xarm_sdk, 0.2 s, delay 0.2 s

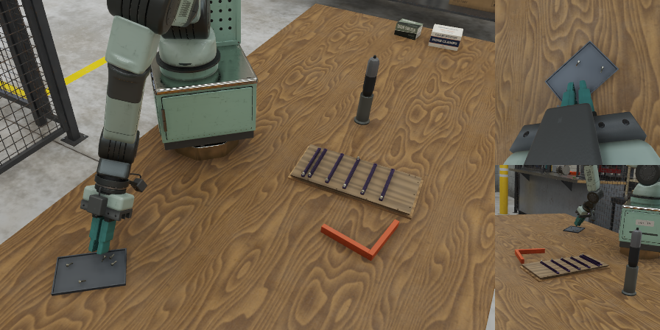R 383 -293 49, 47 -34 -82, -59 -81 0, 10. Camera 1068 -148 809, -74 19 -65, 24 97 1
arm.set_servo_cartesian([382.5, -292.9, 49.2, -179.7, -35.3, -36.5])
arm.set_gripper_position(92)

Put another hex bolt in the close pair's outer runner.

arm.set_servo_cartesian([385.1, -294.4, 35.8, -179.8, -51.2, -36.4])
